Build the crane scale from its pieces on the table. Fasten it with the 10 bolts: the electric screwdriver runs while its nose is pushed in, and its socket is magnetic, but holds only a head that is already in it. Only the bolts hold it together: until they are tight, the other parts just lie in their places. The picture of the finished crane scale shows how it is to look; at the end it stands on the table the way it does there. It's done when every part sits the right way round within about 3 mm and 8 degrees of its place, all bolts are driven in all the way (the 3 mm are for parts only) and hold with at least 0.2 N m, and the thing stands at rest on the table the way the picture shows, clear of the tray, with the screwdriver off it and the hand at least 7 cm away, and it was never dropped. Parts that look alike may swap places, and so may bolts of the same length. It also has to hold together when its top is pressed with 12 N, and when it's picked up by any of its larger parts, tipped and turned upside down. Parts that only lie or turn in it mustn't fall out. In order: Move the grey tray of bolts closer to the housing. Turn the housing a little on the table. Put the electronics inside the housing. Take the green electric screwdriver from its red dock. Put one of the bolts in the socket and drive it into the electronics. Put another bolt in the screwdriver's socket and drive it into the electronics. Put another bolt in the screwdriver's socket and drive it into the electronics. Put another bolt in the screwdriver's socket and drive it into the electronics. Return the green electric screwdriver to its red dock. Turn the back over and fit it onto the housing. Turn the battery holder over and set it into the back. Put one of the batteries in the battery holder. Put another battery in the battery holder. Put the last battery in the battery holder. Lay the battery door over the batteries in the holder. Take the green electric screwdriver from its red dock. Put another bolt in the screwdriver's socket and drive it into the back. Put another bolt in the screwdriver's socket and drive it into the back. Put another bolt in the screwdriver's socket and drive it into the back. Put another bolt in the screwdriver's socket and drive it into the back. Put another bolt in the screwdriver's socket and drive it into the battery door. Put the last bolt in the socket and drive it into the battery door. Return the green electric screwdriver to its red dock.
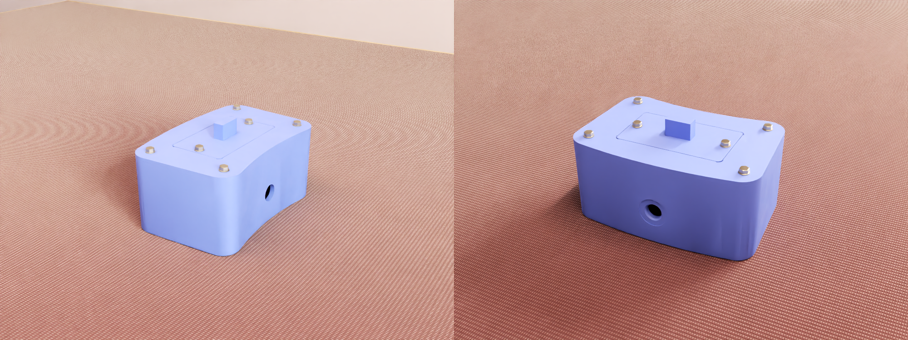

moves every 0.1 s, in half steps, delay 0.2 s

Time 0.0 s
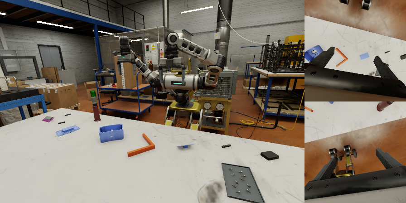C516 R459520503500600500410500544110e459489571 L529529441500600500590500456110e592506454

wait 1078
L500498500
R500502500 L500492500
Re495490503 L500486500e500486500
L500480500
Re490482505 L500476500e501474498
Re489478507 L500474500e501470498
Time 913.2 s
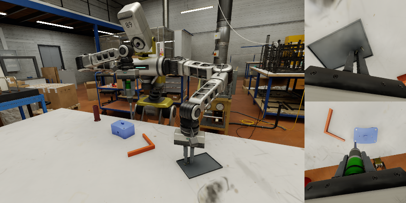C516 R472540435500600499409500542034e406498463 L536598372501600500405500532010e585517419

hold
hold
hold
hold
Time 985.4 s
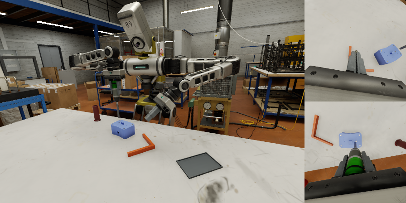C516 R453540442499600499409499542034e390495475 L493562397423561484477497597002e600509433

R537492463498500499500 L476526525496536517500
R543492458 L474532530497542519500
R551490452 L469536537502546523500
R558490447 L466538540506550526500
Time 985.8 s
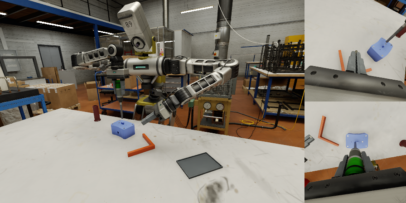C516 R461539434499600499409500542034e399494468 L488568403414551506505498600002e596514428

R562490445 L468538541508554528500
R557490449 L471538543508556528500
R549488455 L472538542508554525500
R533490468500500497500 L479530534507544519500
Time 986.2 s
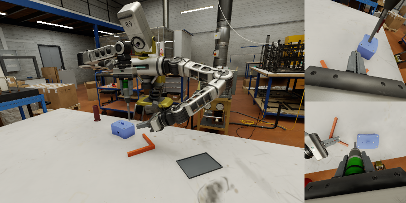C516 R474537422499600499409500542034e413493460 L481576412415532542543497590002e584527421

R517494483 L485520524504530514500
R505498494 L494510513502516507500
L498504506500508503500
R500498500 L500500503500502500500
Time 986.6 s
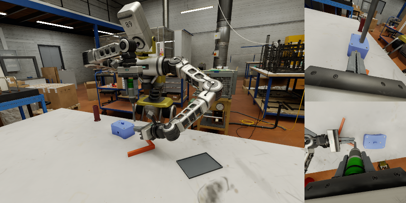C516 R478536418500600499409501542034e419492458 L478581417425521562564500577002e573536417

L500500500
hold
hold
hold
hold
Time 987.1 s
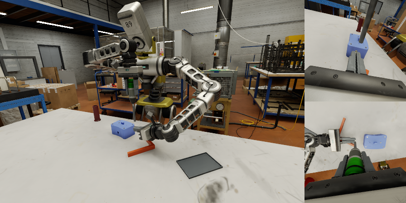C516 R478536418500600499409501542034e419492458 L478581417425521563564500576002e572536417

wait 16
R500498500500498500500
R500500500500492500500
R497506500500486500500
R496512499500476500500
R495516496500468500500
R497518497500470500500
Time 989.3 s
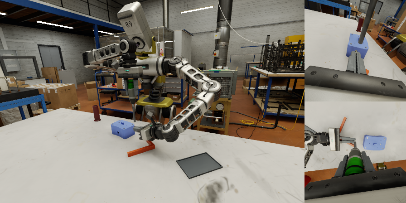C516 R478537418500600499405501532034e418494458 L478581417425521563564500576002e572536417

R498518499499478502500
R498512499499488502500
R501506498500496500500 L500498500
R501502498
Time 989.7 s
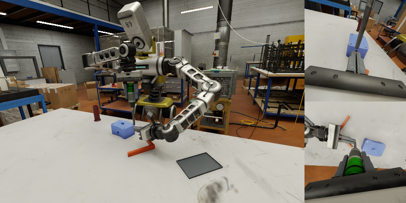C516 R477541417500600499401500516034e418496458 L478581417425521563564500576002e572536417

R500500500
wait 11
R502500501
R503504503
R503506503500506500500
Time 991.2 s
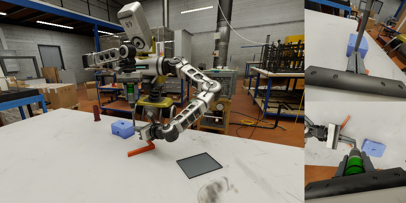C516 R477542417500600499401500516034e418496458 L478581417425521563564500576002e572536417

R500504500500514500500
R500502500500520500500
R500502500500520500500
R500502500500508500500
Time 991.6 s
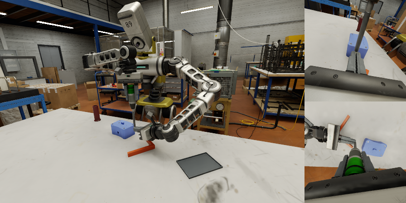C516 R478543417500600499403500523034e418496458 L478581417425521563564500577002e572536417

R500504500500494500500
R500506500500490500500
hold
hold
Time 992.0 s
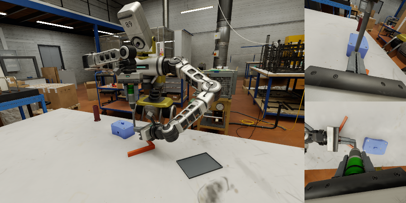C516 R478543417500600499403500526034e418497458 L478581417425521563564500577002e572536417

hold
hold
hold
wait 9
R500502500
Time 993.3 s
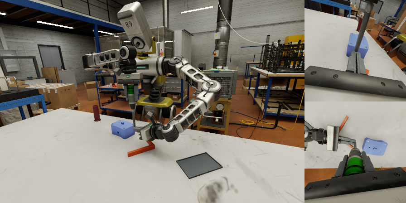C516 R478543417500600499403500524034e418497458 L478581417425521563564500577002e572536417

R500500500500498500500
R500500500500496500500
R502496501500494500500
R502494501500490500500
R502492501500490500500
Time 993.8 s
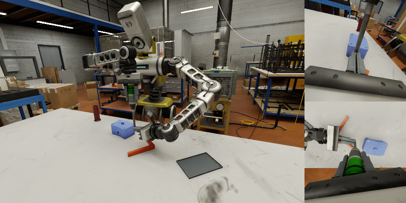C516 R478543417500600499403500523034e418497458 L478581417425521563564500577002e572536417

R500490500500492500500
R500492500500494500500 L500504500500500500500
hold
R502494501 L502506501
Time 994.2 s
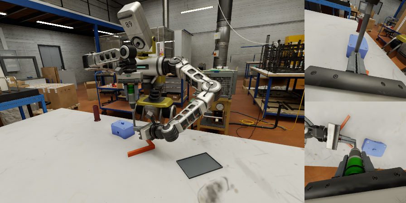C516 R478542417500600499401500517034e418496458 L477580417425520563564500576002e572536417

hold
hold
hold
hold
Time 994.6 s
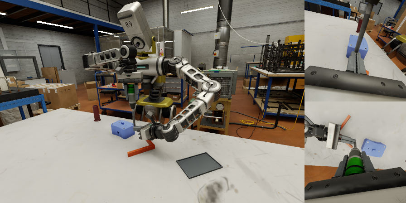C516 R478542417500600499401500516034e419496458 L477580417425520563565500576002e572536417

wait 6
R500494500
R500492500
R500490500
R502488501
R502490501
hold
hold
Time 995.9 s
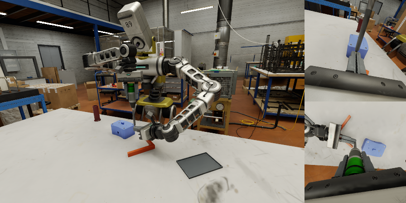C516 R478540417500600499401500516034e419495458 L478581417425520563564500576002e572536417

hold
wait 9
R500500500
R498506499
R498512499500502500500
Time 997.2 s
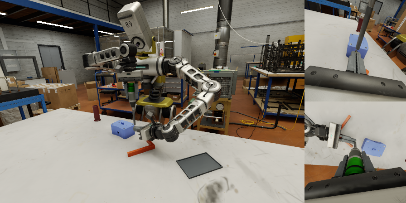C516 R478541417500600499401500516034e419495458 L478581417425521563565500576002e572536417

R499508502500508500500
R499502502500516500500
R500498500500522500500
R500500500500518500500
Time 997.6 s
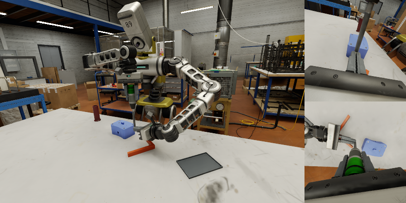C516 R478543417500600499402500522034e418496458 L478581417425521563565500576002e572536417

R500502500500502500500
R500502500500490500500
hold
hold
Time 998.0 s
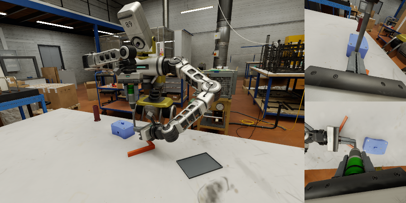C516 R478543417500600499403501526034e418497458 L478581417425521563564500576002e572536417

hold
hold
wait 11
L500500500500500500540
L500500500500500500540
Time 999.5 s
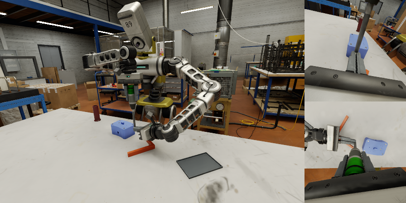C516 R478543417500600499403500525034e418497458 L478581417425521563565500576002e572536417

L500500500500500500540
L500500500500500500540
L500500500500500500540
hold
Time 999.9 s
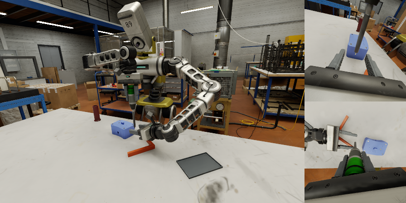C516 R478543417500600499403500525034e418497458 L478581417425521563565500576075e572536417

hold
R500494500
R500486500
R496478505 L499502504498500499500
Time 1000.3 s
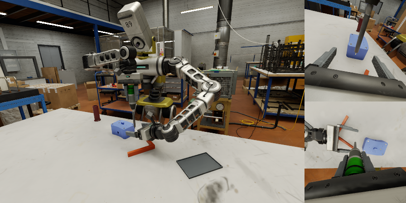C516 R478543417500600499403500525034e418497458 L478581417425521563565500576100e572536417

R491474513500502500500 L495504509497502497500
R474482530500508500500 L485510521492506491500
R458494546499514502500 L470516538485510484490
R449504557500518500500 L460522547481510482500
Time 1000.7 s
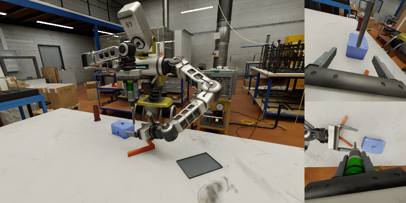C516 R475539420500600499404500527034e415494459 L476582419427525564566500575100e572536417

R449510559502520501500 L457526550483510480500
R459512549502516501500 L462524544489508485500
R471508534502510501500 L469520534492504494500
R487502518 L479516524
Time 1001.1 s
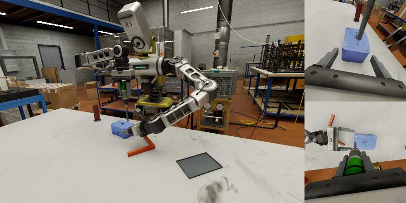C516 R465541432499600499408500539034e402496466 L468587429436541565571499570090e565534413

R496500507500502500500 L486510517
L491504508
L497502503
hold
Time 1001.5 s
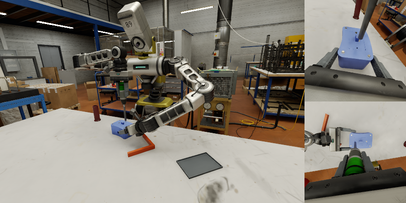C516 R463541434499600499409500541034e400496467 L464589433437542565572500570090e562536413

hold
L500500500500500500460
L500500500501500498460
L500500500500500500460
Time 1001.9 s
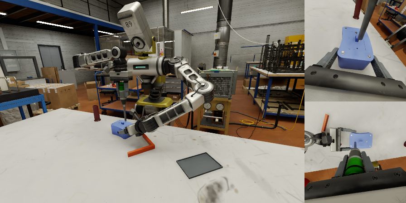C516 R463542434499600499409500541034e400496467 L464590433437542565571500570088e563536413

L500500500500500500490
L500500500500500500490
L500500500500500500490
hold
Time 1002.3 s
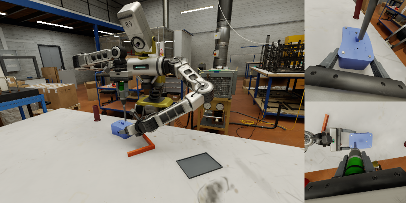C516 R463542434499600499409500541034e400496467 L464590433437542565571500570081e562536413

hold
hold
hold
hold
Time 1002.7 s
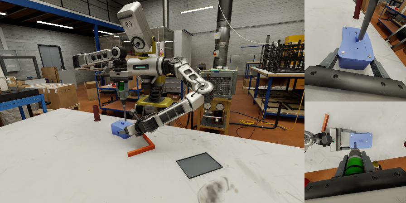C516 R463542434499600499409500541034e400496467 L464590433437542565571500570081e563536413

hold
hold
hold
hold
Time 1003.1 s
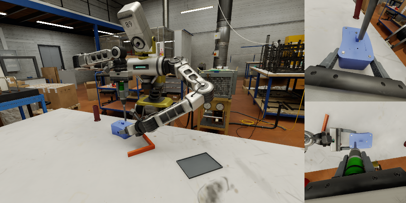C516 R463542434499600499409500541034e400496467 L464590433437542565571500570081e563536413

hold
hold
hold
hold
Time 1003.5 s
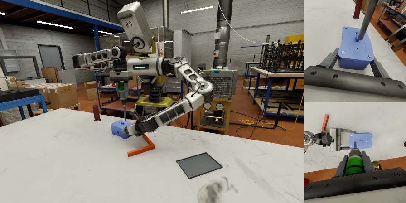C516 R463542434499600499409500541034e400496467 L464590433437542565571500570081e563536413

hold
hold
hold
hold
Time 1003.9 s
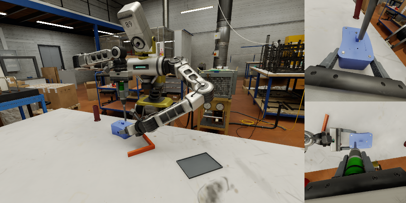C516 R463542434499600499409500541034e400496467 L464590433437542565571500570081e563536413

hold
hold
hold
hold
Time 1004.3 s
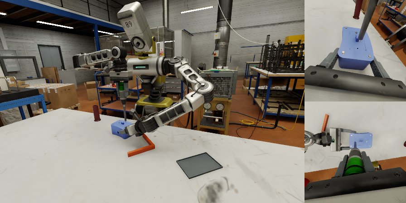C516 R463542434499600499409500541034e400496467 L464590433437542565571500570081e563536413

hold
hold
hold
hold
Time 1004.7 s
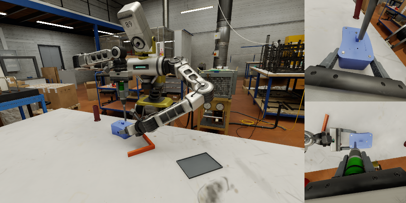C516 R463542434499600499409500541034e400496467 L464590433437542565571500570081e563536413

hold
hold
hold
R500500500
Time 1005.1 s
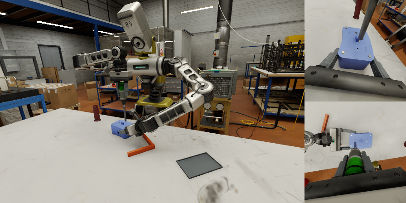C516 R463542434499600499409500541034e400496467 L464590433437542565571500570081e563536413

R500504500 L500502500
R503510500 L500504500
R503516500
R502518501 L500506500
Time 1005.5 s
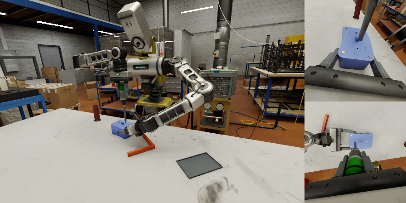C516 R463543434499600499409500541034e400497467 L464590433437542565571500570081e562536413

R500512500
R500504500
R501500498
hold
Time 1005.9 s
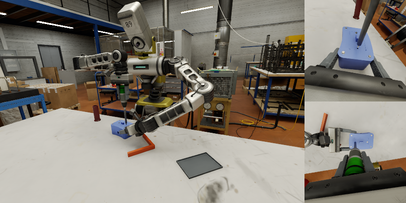C516 R464546434499600499409500541034e400498467 L464590433437542565571500570081e562536413

hold
hold
hold
hold
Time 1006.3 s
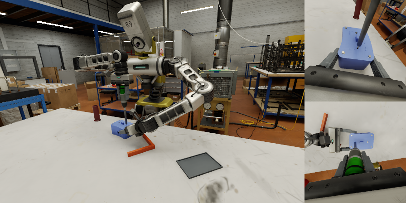C516 R464546434499600499409500541034e400498467 L464590433437542565571500570081e562536413

hold
hold
hold
hold
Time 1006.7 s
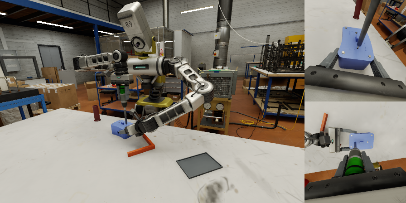C516 R464546434499600499409500541034e400498467 L464590433437542565571500570081e562536413

R500500500
R500504500
R500506500
R498504499
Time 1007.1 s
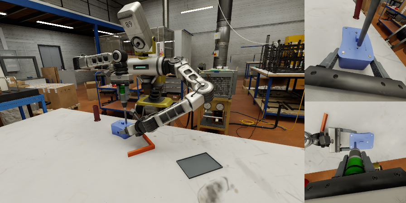C516 R464546434499600499409500541034e400499467 L464590433437542565571500570081e562536413

R498504499
R500504500
R500504500
R500504500
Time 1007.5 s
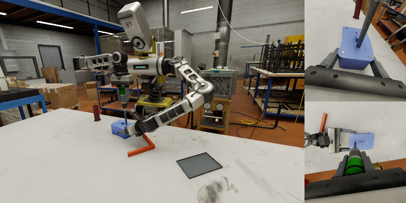C516 R464547434499600499409500541034e400499467 L464590433437542565571500570081e562536413

R500506500
hold
R498508499
hold
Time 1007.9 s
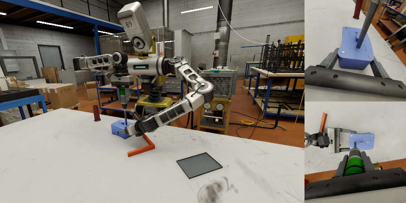C516 R464548434499600499409500541034e400499467 L464590433437542565571500570081e562536413

hold
R500506500
R500508500
hold
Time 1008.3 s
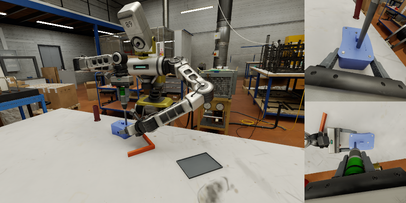C516 R464548434499600499409500541034e400500467 L464590433437542565571500570081e562536413

hold
hold
R498508499
hold
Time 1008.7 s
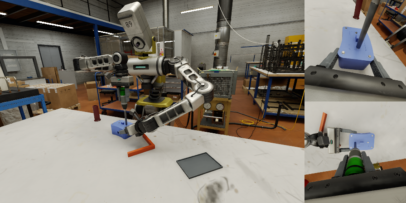C516 R464548434499600499409500541034e400500467 L464590433437542565571500570081e562536413

hold
R500508500
hold
hold
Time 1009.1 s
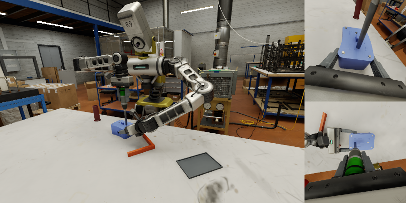C516 R464548434499600499409500541034e400500467 L464590433437542565571500570081e562536413

R498508499
hold
hold
R500508500
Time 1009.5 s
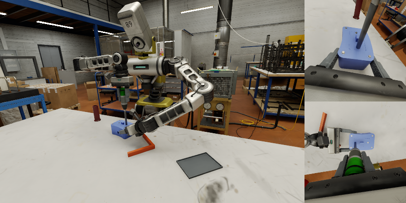C516 R464549434499600499409500541034e400500467 L464590433437542565571500570081e562536413

hold
hold
hold
R498508499
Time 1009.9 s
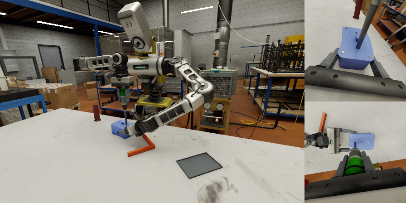C516 R464549434499600499409500541034e400500467 L464590433437542565571500570081e562536413

hold
hold
hold
hold
